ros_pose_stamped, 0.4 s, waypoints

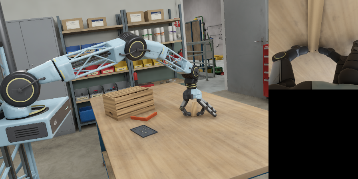R 873 388 768, 0 0 -100, 93 -36 0, 30, tips 0 -27 158, 30 125 157, 0 26 160, -30 122 160. Base. Camera 447 -872 1250, 6 98 -20, 99 -9 -13
pose: {position: {x: 0.8734, y: 0.3881, z: 0.7677}, orientation: {x: 0.824, y: 0.567, z: -0.002, w: 0.000}}
gripper: {position: 0.0299}
thumb: {thumb_x: 0.0000, thumb_y: -0.0269, thumb_z: 0.1578}
index: {index_x: 0.0303, index_y: 0.1248, index_z: 0.1567}
middle: {middle_x: 0.0000, middle_y: 0.0262, middle_z: 0.1605}
ring: {ring_x: -0.0303, ring_y: 0.1218, ring_z: 0.1596}
base: {forward: 0.0000, left: 0.0000, turn_left: 0.000}

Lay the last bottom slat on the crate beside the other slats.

gripper: {position: 0.0106}
thumb: {thumb_x: 0.0000, thumb_y: -0.0271, thumb_z: 0.1573}
index: {index_x: 0.0303, index_y: 0.1238, index_z: 0.1577}
middle: {middle_x: 0.0000, middle_y: 0.0211, middle_z: 0.1586}
ring: {ring_x: -0.0303, ring_y: 0.1247, ring_z: 0.1570}
